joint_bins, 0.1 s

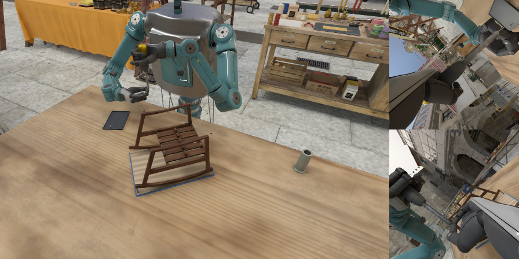R joints 47 24 -49 92 136 -43 8, 452 57 205, -59 79 19, 80 59 3, 0, tips 17 41 106, 19 53 108, 7 44 65. L joints 52 25 -27 137 43 -58 -70, 515 41 360, 97 -26 -2, 26 97 -2, 0, tips 35 -63 103, 20 -36 69, 6 -35 68. Torso joints 217. Base. Camera 1086 590 678, -68 -34 -65, -46 89 1

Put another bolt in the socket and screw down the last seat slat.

127 128 128 129 127 130 128 0 128 128 128 128 128 128 128 128 128 128 128 128 128 128 128 128 0 128 128 128 128 128 128 128 128 128 128 128 128 128
